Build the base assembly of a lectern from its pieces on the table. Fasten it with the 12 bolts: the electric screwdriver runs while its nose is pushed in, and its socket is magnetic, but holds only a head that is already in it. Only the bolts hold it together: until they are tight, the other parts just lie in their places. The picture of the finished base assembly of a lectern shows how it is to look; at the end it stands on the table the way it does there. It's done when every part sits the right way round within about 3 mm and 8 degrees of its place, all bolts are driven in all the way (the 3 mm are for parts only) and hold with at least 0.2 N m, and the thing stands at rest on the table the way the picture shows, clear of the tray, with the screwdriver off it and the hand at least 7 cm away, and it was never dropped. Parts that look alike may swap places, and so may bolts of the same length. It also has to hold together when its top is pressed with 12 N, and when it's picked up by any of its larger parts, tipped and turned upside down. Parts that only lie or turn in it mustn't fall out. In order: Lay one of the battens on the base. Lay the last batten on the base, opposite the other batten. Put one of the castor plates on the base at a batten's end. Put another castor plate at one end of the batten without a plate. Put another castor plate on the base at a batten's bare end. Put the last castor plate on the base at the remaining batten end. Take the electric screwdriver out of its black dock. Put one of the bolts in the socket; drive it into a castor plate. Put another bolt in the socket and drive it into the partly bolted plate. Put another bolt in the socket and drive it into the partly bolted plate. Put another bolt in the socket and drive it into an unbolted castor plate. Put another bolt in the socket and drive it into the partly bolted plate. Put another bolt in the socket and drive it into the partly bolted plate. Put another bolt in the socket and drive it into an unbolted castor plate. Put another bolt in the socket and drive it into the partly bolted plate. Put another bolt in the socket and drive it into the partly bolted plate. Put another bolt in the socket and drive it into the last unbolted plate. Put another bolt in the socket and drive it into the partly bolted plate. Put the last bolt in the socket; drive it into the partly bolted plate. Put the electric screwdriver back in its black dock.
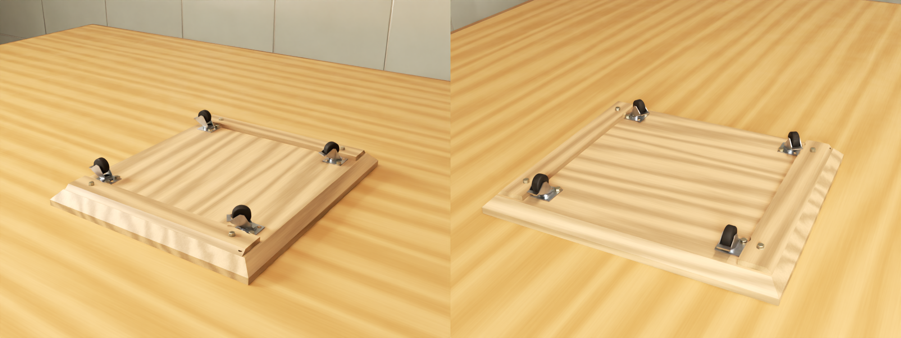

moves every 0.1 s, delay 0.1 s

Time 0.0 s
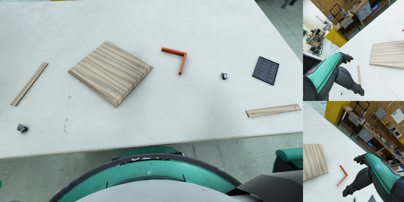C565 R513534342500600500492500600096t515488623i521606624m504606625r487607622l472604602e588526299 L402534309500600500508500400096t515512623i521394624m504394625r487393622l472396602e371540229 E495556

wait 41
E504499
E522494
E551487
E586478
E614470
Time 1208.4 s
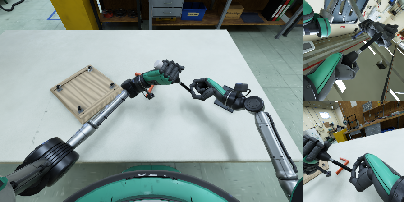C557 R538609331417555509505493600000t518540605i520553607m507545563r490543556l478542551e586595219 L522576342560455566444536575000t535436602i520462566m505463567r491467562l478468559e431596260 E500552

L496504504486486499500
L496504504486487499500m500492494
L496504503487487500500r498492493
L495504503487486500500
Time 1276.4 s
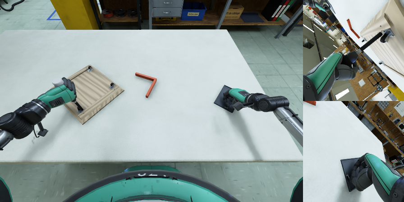C557 R593640335499600508485492599000t517542606i519553607m507545563r490543556l478542551e607579225 L412600337474509596404484476000t535436602i520461566m506463567r491467562l478468559e384567207 E500552

L500497499l500492490
L501495499
L501496499r500492493
hold
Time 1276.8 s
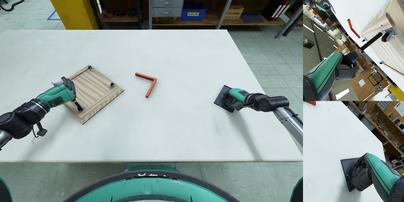C557 R593640335499600508485492599000t517542606i519553607m507545563r490543556l478542551e607579225 L412598337474509596404484476000t535436602i520461566m506463567r491467562l478468559e383566206 E500552

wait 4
Lm499492494r499492494
hold
L500498500
L500495500
L501492500
L502489500
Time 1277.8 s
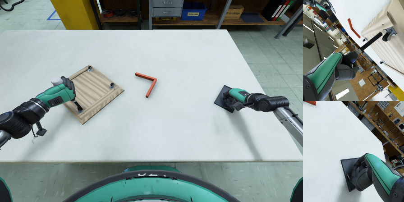C557 R593640335499600508485492599000t517542606i519553607m507545563r490543556l478542551e607579225 L412597337474509596404484476000t535436602i520461566m505463567r491467562l478468559e382564207 E500552

L502487500r498492494
L501487499m500492494
L501489499
L501491500500499500500
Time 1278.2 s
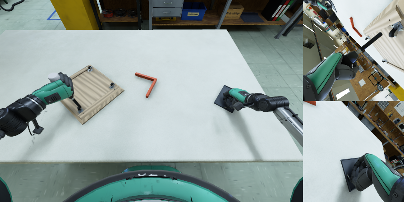C557 R593640335499600508485492599000t517542606i519553607m507545563r490543556l478542551e607579225 L413592337474509596404484476000t535436602i520461566m505463567r490467562l478468559e380560207 E500552

L501494500l500492489
hold
hold
Lr499492494
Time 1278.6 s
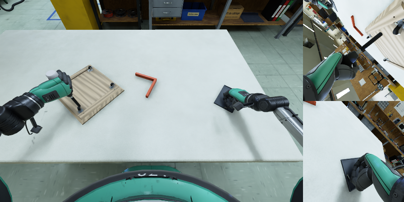C557 R593640335499600508485492599000t517542606i519553607m507545563r490543556l478542551e607579225 L413590337473509596405484475000t535436602i520461566m505463567r490467562l478468559e379560207 E500552

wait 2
R501496500 Lr500492493
R506486500t501501499i500499499m500500503r500498502l500499501
R509479501t500496500i499504500m500499509r500498506l501499503
R506486501t500493501i499507501m500499507r501497507l501498507 Lm500492495
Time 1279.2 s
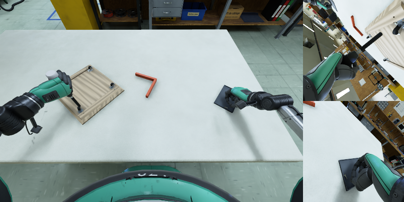C557 R595635335499600508485492599000t518541605i519554607m507544566r490541558l478541552e609577225 L413590337473509596405484475000t535436602i520461566m505463566r491467562l478468559e380560207 E500552

Rt500493501r500499508l501498507
Rm499500502
Rm499500502r500500502
Rm500500502r500500501l500500501 Lr499491494
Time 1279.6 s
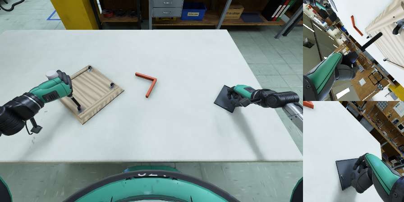C557 R596634335499600508485492599002t518534606i518560608m506543572r490540566l479539559e610577225 L413590337473509596405484475000t535436602i520461566m506463567r491467562l478468559e380560207 E500552

Rm500500502
Rm500500502
Rm500500502
hold
hold
hold
Lr498492494l501492489
hold
hold
hold
hold
hold
Ll500492489
hold
hold
Lr499492493
hold
hold
Lr500491494
hold
Li500493489
Lm500492494
hold
hold
hold
hold
Lr498492493
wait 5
Lm499492495r499491494
hold
Li501493490
hold
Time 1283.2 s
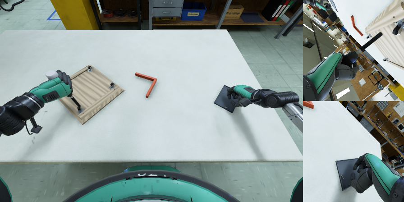C557 R595634335499600508485492599002t518534606i518560608m506543574r490540566l479539560e610577225 L413590337473509596405484475000t535436602i520461566m505463567r490467562l478468559e379560207 E500552

hold
Rt501502500i500501501
Rt505506501i499510509m500500499
Rt509526495i502526515m499500498r500500498l500500499
Rt513536491i508537513m499499494r500498495l500500498 Li500493490
Rt510534488i510536504m499497491l500499496 Lm500492495
Rt506518493i508522499r500499497l499499497
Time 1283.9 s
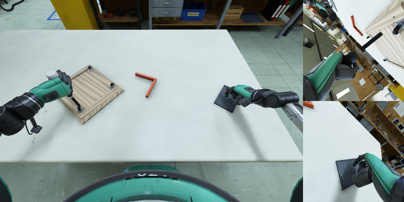C557 R595634335499600508485492599000t528562602i522592624m506543570r490539563l479539558e610577225 L413590337473509596405484475000t535436602i520461566m505463567r490467562l478468559e379560207 E500552

Rt503509495i504511498r500500498l499499497
Rt501505497i502505499r500500498l500500499
Rl500500499
Lr500491494
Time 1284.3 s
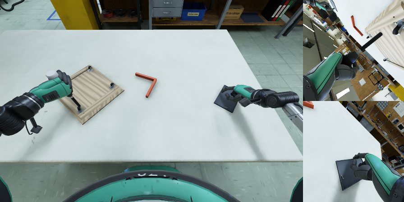C557 R595634335499600508485492599000t533576595i528609622m505540564r490538560l478538555e610577225 L413590337473509596405484475000t535436602i520461566m505463567r490467562l478468559e379560207 E500552

Rt500501500r500500499
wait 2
R500497499
R501490496501498500500 Lr499492493
R503487488502494500500
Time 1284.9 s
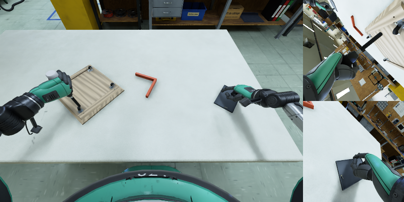C557 R595632335499600508484492598000t533578595i529610622m505540564r490538559l478538555e610576224 L413590337473509596405484475000t535436602i520461566m505463567r491467562l478468559e379560207 E500552

R507492475503487501500
R509498465504480502500e512476472
R510502462505478502500 Lr498492494
R509505467505481502500
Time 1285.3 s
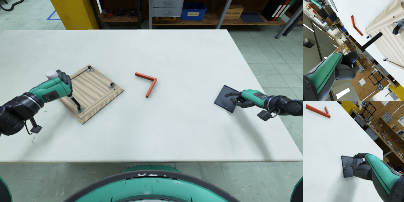C557 R598630322494599513460486591000t533578595i529610622m505540564r490538559l478538555e614567213 L413590337473509596405484475000t535436602i520461566m505463567r491467562l478468559e379559207 E500552

R506510481503489501500
R502513493501496501500
R501512499 Lm500492494
R501509500
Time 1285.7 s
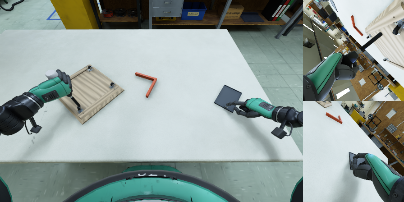C557 R600634317491598515451482586000t533578595i529610622m505540564r490538559l478538555e612569210 L413590337473509596405484475000t535436602i520461566m505463567r490467562l478468559e379559207 E500552

R501507499
R500505499
R500503499 Lr499491494
R501502500
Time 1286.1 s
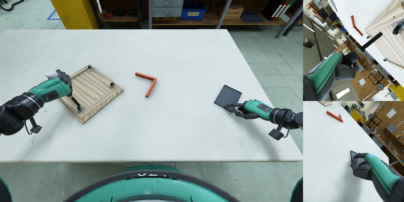C557 R600637317491598515452482586000t533578595i529610622m505540564r490538559l478538555e612570210 L413590337473509596405484475000t535436602i520461566m506463566r490467562l478468559e379559207 E500552

hold
R500500500
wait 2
Lr500492494
Li500492490
R500500500 Lm500492495
R500501500
hold
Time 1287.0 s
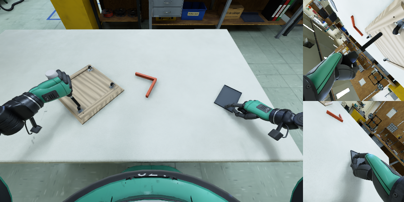C557 R600637317491598515452483586000t533578595i529610622m505540564r490538559l478538555e611570210 L413590337473509596405484475000t535436602i520461566m506463567r491467562l478468559e379559207 E500552

R500501500
Lr499492494
R500501500
hold
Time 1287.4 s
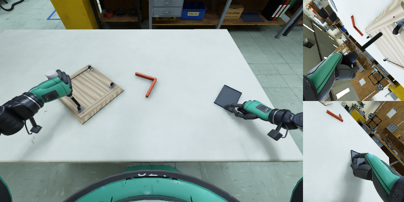C557 R600638317491598515452483586000t533578595i529610622m505540564r490538559l478538555e611570210 L413590337473509596405484475000t535436602i520461566m506463567r491467562l478468559e379559207 E500552

R500501500
R500501499
R500501499 Lr498492494
hold
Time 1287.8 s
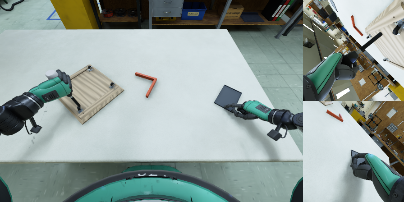C557 R600638317491598515452482586000t533578595i529610621m505540564r490538559l478538555e611571210 L413590337473509596405484475000t535436602i520461566m506463567r491467562l478468559e379559207 E500552

hold
hold
hold
Lm499492495
